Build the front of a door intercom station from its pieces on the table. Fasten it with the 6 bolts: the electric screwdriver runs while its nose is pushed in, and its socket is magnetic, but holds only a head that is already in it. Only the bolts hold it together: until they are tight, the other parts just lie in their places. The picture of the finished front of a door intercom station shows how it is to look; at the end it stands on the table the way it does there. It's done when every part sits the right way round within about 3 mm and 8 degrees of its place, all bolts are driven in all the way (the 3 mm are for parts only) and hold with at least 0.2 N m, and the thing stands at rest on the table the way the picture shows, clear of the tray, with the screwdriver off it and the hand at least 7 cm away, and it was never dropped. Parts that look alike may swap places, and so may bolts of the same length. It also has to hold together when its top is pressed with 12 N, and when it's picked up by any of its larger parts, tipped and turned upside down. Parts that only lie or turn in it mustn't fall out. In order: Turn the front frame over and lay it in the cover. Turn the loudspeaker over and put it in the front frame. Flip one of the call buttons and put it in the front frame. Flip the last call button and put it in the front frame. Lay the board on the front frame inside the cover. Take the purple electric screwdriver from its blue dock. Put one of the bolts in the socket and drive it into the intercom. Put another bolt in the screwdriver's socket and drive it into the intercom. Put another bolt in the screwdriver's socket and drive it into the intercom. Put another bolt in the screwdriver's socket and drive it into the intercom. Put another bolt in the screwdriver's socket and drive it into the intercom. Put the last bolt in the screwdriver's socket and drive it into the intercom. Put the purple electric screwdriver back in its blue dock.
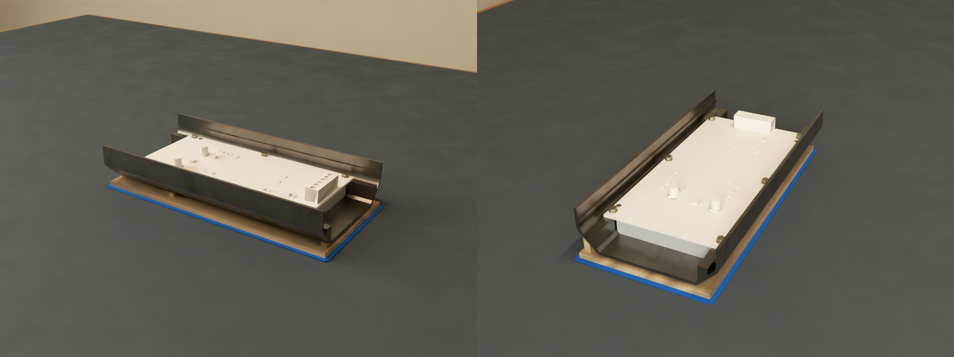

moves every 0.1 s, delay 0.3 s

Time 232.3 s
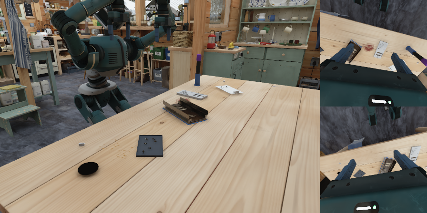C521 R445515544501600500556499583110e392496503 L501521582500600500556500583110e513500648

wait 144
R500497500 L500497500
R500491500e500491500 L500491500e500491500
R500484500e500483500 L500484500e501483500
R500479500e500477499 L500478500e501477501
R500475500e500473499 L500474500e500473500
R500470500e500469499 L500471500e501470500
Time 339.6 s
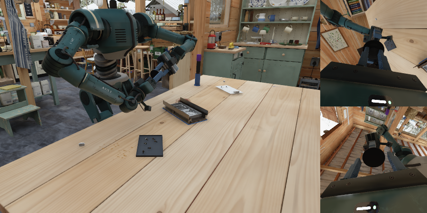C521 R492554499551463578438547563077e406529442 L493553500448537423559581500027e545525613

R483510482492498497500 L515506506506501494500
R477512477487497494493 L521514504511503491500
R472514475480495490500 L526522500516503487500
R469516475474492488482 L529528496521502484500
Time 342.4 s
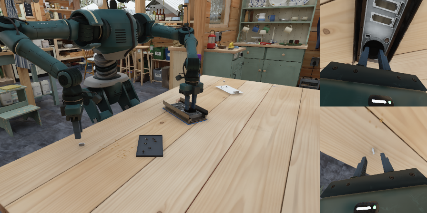C521 R421593429500600499524499403040e360503453 L534596497499600500587501550027e534513568

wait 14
L500500500
L500501500
L500504500
L500506501
L500507501
L500507501
L499507501
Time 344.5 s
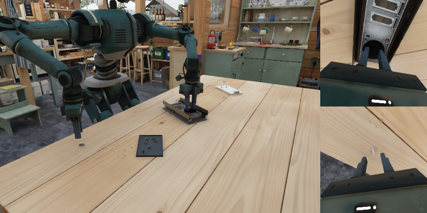C521 R421593429500600499524499403040e360503454 L534597497499600500587501550027e534513568

L499505501
L500503500
L500503500
L500503500
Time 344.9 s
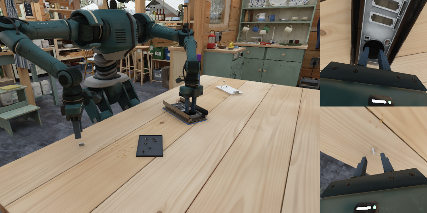C521 R421593429500600499524499403040e360503454 L534600498499600500587501550027e533515567

L500503500
L500504500
hold
hold
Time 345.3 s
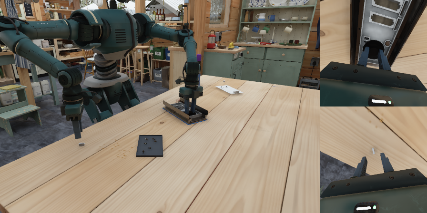C521 R421593429500600499524499403040e360503454 L534601498499600500587501550027e533516567

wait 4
L500502500
hold
L501502500
L501502501
L500501502
L499501502
L498502502
L498502501
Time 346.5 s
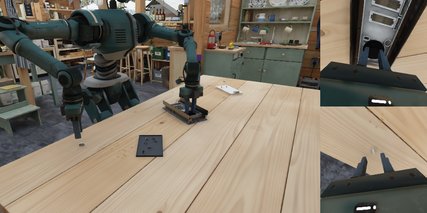C521 R421593429500600499524499403040e360503453 L534601498499600500587501550027e533516567

L498502500
L498502499
L499502499
hold
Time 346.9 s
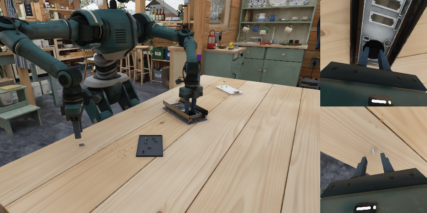C521 R421593429500600499524499403040e360503454 L534601498499600499587501550027e533515568

L500502499
L500501500
L500501501
hold
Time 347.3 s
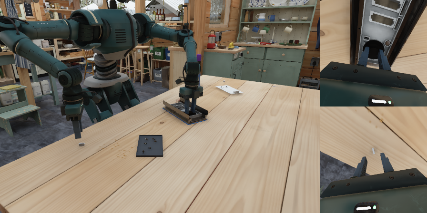C521 R421593429500600499524499403040e360503454 L534601498499600500587501550027e533516567

L499501501
L499502501
hold
hold
hold
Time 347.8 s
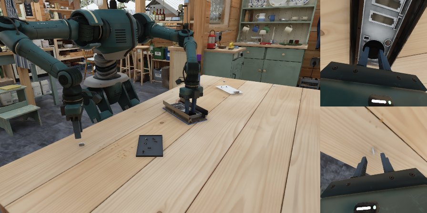C521 R421593429500600499524499403040e360503453 L534601498499600499587501550027e533516567

hold
Le500511504
L499502501501500500514
L499502501500500500511
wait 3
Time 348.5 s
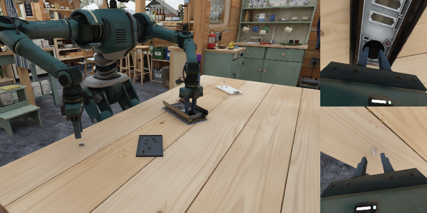C521 R422593429500600499524499403040e360502453 L534601498499600500587501550033e533518568

hold
hold
hold
hold
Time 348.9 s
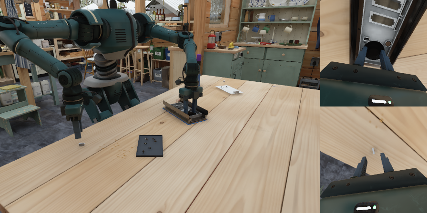C521 R421593429500600499524499403040e360502453 L534601498499600499587501550038e533518568

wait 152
R500501500500500500485 L500499500
R500503500 L501495500
R501505500500500500475 L501489500
R501509500 L500482500
R501512501 L500477500
R502513501 L500476500
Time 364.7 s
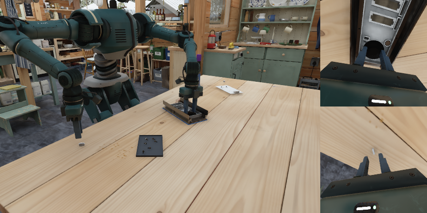C521 R421594429500600499524499403025e361503453 L534600498499600499587501550038e533518568

R502513501 L500479501
R501512500 L500485500
R500510500 L500491499
R500506500
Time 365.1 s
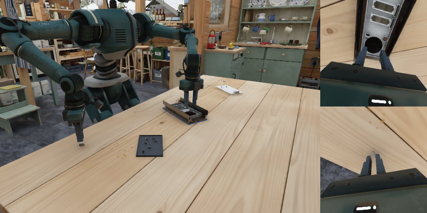C521 R422599429500600499524499403014e363504451 L534590498499600499587501550038e535513570

R500503500
hold
hold
R500500500500500500486
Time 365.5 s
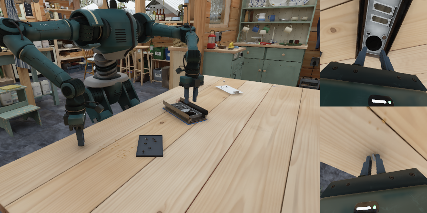C521 R422603429500600499524499403014e365505450 L534587498499600499587501550038e536510571

hold
hold
hold
hold
hold
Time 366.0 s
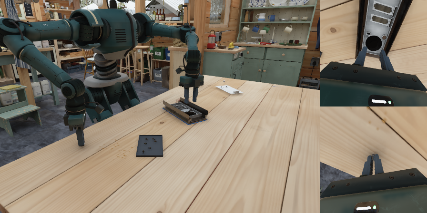C521 R422603429500600499524499403005e365505450 L534587498499600499587501550038e536510570

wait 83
R500498500 L498498500500499501500
R500495501 L495496501499497503500
R500489501 L491492502497494507503
R499483500 L485488503494491511500
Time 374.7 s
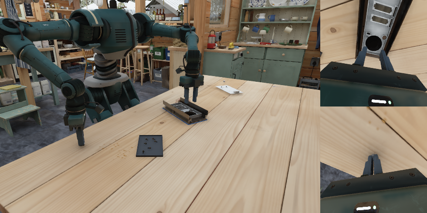C521 R422603429500600499524499403004e365505450 L534587498499600499587501550038e536510570

R501478502501500499500 L480484505492489515496
R504475505503500498500e488499509 L476480506491486518500
R511474511506499495500 L474477507490484520497
R517476518511499492500 L473476507489483521500
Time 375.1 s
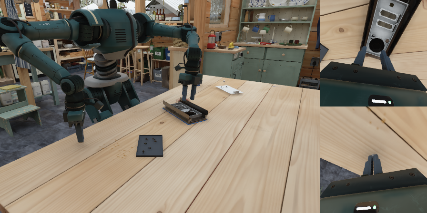C521 R422598429500600499524499403004e363503452 L530584498490599494582512557041e539510575

R525479526515498488500 L473475506489483521500e509507538
R534482533519498484500e501502499 L473475506489484522500
R539484537522498482500 L474475505489484522500e504511537
R540483539523498481500e507505495 L474476506489483521500
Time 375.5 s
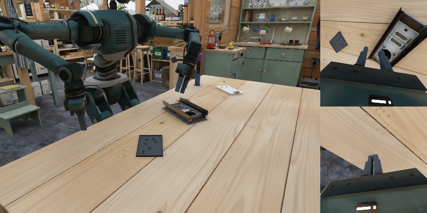C521 R427587434507599508525506403005e359503455 L519574501466590474559542569033e544513590

R539482538523498480500 L474474505489483521500
R540482539523498480500 L474475505489484521500
R540482538523498480500 L478474504489485519500
R538482537523498480500 L482479505491487517500
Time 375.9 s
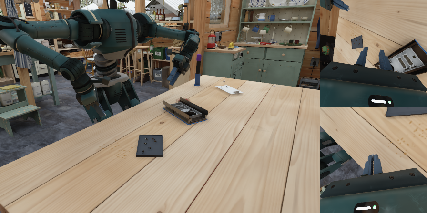C521 R442580449530587538533528410004e361503453 L507562503450570449523568570033e546517606

R537482536523498481500e527505485 L487485504494491513500
R538482536523498481500 L491490503496494508500
R537481536523498481500e536512484 L494495502497496504500
R535479536523498481500 L497499501499499502500
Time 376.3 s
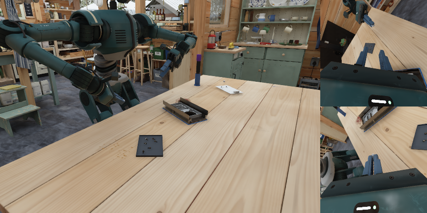C521 R459572466550557565547546424004e368506449 L497552506448545428486579559033e545522618

R535477535523499480500
R534479534523499481500 L500500500500500500500
R531480530521499483500 L500501500
R527483525518499485500e538527501
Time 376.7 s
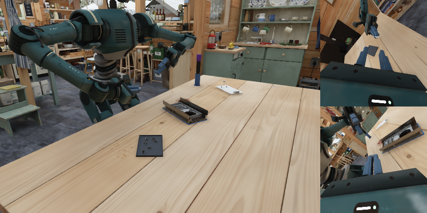C521 R475563482558515580564553444004e383511442 L495549507449537423476580555033e545523621

R520487518514499489500
R514492512509499493500
R508495507505500496500
R503498503502500498500
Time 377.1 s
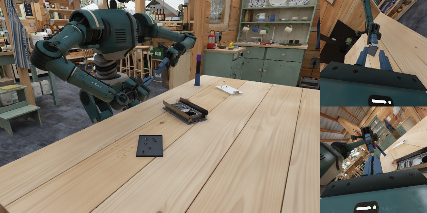C521 R488555495555474580578549462004e400524441 L495549507449537423476580555033e545523621

hold
hold
hold
hold
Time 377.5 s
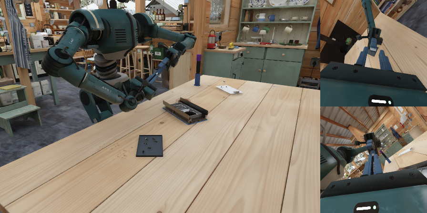C521 R492553499552463577582547467004e406529442 L495549507449537423476580555033e545523621

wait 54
L500500500500500500496
L499501499
L498501497500500500496
L497502494
L495504492
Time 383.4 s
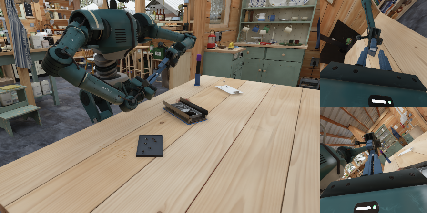C521 R492553499552463577582547467004e406529442 L495549506449537423476580555029e545523621

L494504492
L494504493
L496503494
L497502495
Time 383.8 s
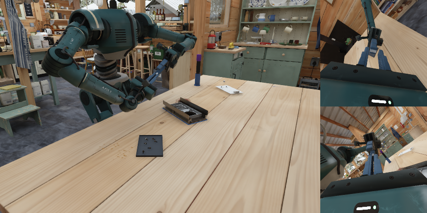C521 R492553499552463577582547467004e406529442 L493550504449537423476580555027e545523618

L498502496
L499502498
L499501499
hold
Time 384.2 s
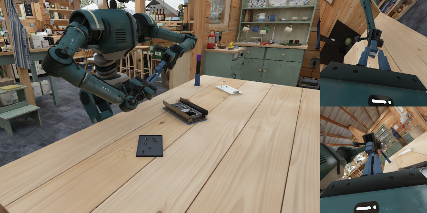C521 R492553499552463577582547467004e406529442 L491552501449537423476580555027e545523615

L500500500500501500473
hold
L500500500500500500500
hold
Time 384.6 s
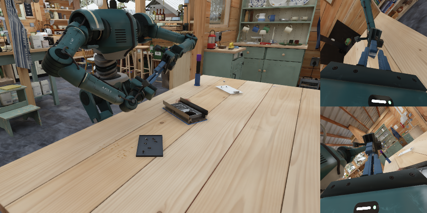C521 R492553499552463577582547467004e406529442 L491552501449537423476580555025e545524614

hold
R500500500
hold
hold
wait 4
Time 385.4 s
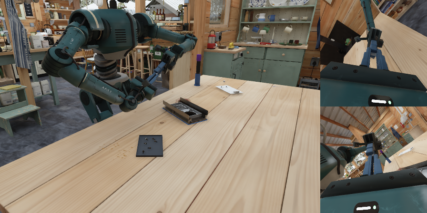C521 R492553499552463577582547467004e406529442 L491552501448538423476580555017e545524614

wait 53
R500500500500500500514
R500500500500500500512
hold
hold
R499501499 L501499501
R497502498 L502498503
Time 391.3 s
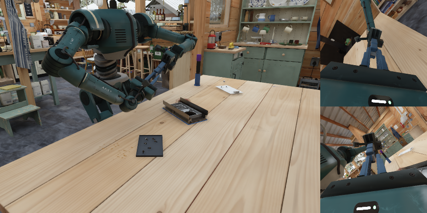C521 R492553499552463577582547467016e406529442 L491552501448537423476580555017e545524614

R495503495 L504498505501500500500
R493504491 L507499507502499500500
R492506488 L512504509505497499500e503486508
R491507487 L517510511510496497500
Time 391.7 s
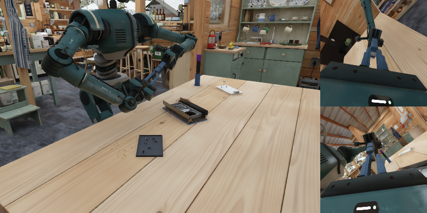C521 R491554498552463577582547467016e406529442 L491551502449538423476580555017e545524615

R492505490 L521517511516494495500
R495503493 L523524509521491493500
R498502495 L526528508523490492500
L529531509525489492500
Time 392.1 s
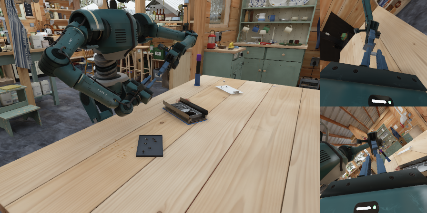C521 R488556493552463577582547467016e404528442 L498554506453548426476574563017e546519618

L530532510526489492500
L529531510526489492500
L528530510526489491500
L527528510525489491500
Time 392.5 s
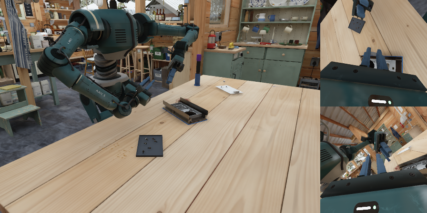C521 R487557491552463577582547467016e403528442 L509567510471576442471551581017e548509613

L526527511524489492500
L524526511522490493500
L520526509519492494500
L514525506514495495500
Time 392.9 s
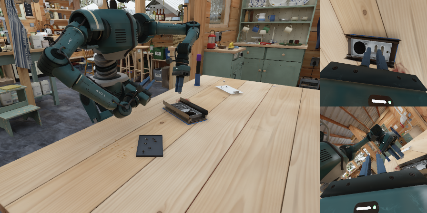C521 R487557492552463577582547467016e403528442 L522580515488595472461521590017e547505601

L508522503509497497500
L505518502504498498500
L502513501501499499500
L500509500
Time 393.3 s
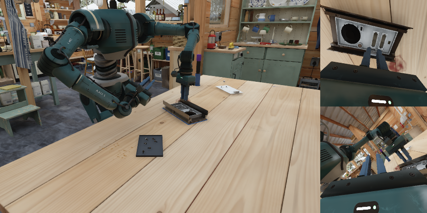C521 R487557491552463577582547467016e403528442 L529592518498600497452501588017e545506589

L500506499
hold
L500500500
hold
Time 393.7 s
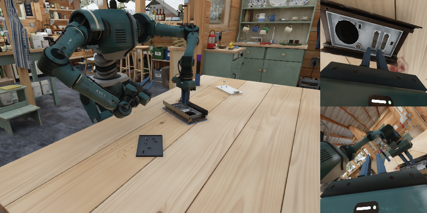C521 R487557492552463577582547467016e403528442 L530597519499600500451500587017e543510586

hold
hold
hold
hold
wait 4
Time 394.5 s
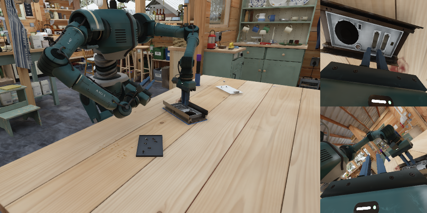C521 R487557492552463577582547467016e403528442 L530597518499600499451500587017e543510586

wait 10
L501501500
L501503499
L500505499
L500504500
L500503500
L500503500
L500503500
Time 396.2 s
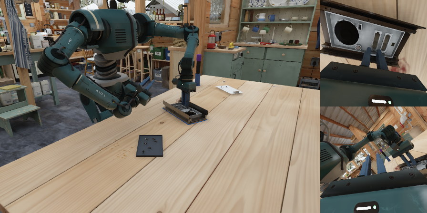C521 R487557491552463577582547467016e403528442 L530599518499600500451500587017e543511585

L500503500
L500503500
L500502500
L500502500
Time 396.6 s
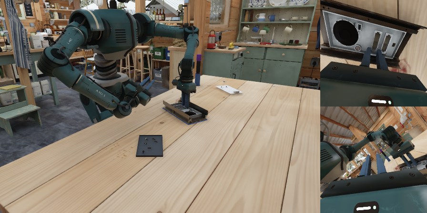C521 R487557492552463577582547467016e403528442 L531600518499600500451500587017e543512585

L500502500
L500502500
hold
L501501500
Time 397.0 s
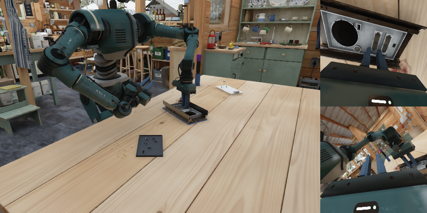C521 R487557492552463577582547467016e403528442 L530601518499600500451500587017e543512585

hold
L500500500
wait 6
L500500500500500500515
L500500500500500500505
hold
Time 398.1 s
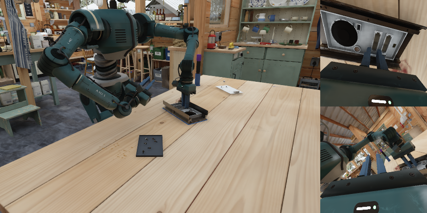C521 R487557492552463577582547467016e403528442 L531601518499600499451500587017e543512585

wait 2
L500499500
L500497500
L501497500
L501497500
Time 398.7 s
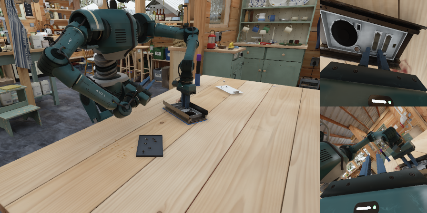C521 R487557492552463577582547467016e403528442 L531601518499600500451500587022e543512585

hold
hold
L499500500500500500484
hold
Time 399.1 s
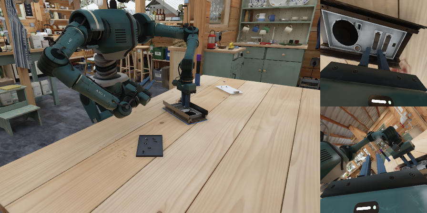C521 R487557492552463577582547467016e403528442 L531600518499600499451500587022e543512585

hold
hold
hold
L500501500
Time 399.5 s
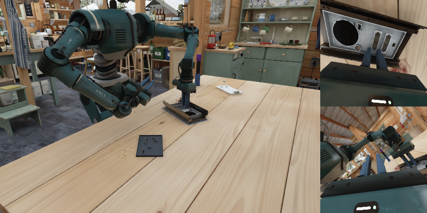C521 R487557492552463577582547467016e403528442 L531600518499600499451500587011e543512585

L500502500
L500502500
L500503500
L500503500
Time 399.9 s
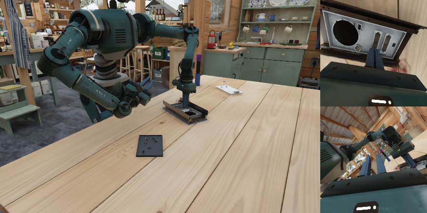C521 R487557492552463577582547467016e403528442 L531600518499600499451500587002e543512585

L500503500
hold
hold
hold
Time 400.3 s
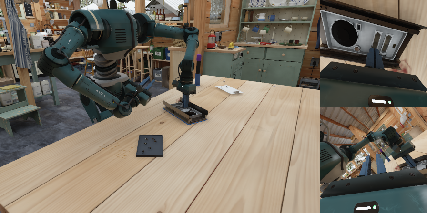C521 R487557492552463577582547467016e403528442 L531601518499600499451500587002e543512585

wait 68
L500497500
L501492500
L501484500
L500478500
L500476500
L500477499
